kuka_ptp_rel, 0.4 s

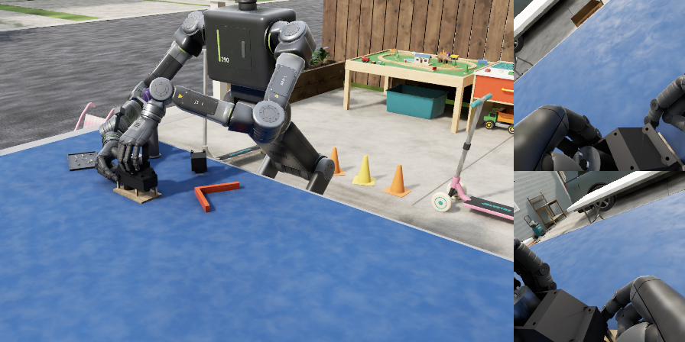R joints 38 25 -49 79 74 -24 36, 565 2 802, 0 89 -46, 100 1 1, 28, tips 15 16 124, 15 73 125, 6 45 63, -10 44 56, -22 41 51. L joints 55 19 -54 92 24 -86 51, 564 68 849, -2 -1 -100, -100 1 2, 40, tips 15 -19 124, 21 -74 125, 4 -74 125, -12 -75 122, -28 -71 109. Torso joints 271. Base. Camera 1424 1290 1423, -69 -61 -38, -66 75 0

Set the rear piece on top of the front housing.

R: PTP_REL {A1 0.04, A2 -0.05, A3 -0.01, A4 -0.14, A5 0.16, A6 -0.01, A7 -0.16}
R: GRIP(10.1)
R: SET_thumb({thumb_x 0.1, thumb_y 1.2, thumb_z 0.0})
R: SET_index({index_x 0.7, index_y -2.1, index_z 0.6})
L: PTP_REL {A1 -0.38, A2 0.02, A3 0.04, A4 -0.40, A5 0.04, A6 0.58, A7 -0.11}
L: GRIP(22.4)
L: SET_thumb({thumb_x 1.8, thumb_y -3.3, thumb_z -1.2})
L: SET_index({index_x 0.1, index_y 4.5, index_z -1.7})
L: SET_middle({middle_x 0.2, middle_y 4.1, middle_z -0.3})
L: SET_little({little_x 0.9, little_y 3.3, little_z 0.0})
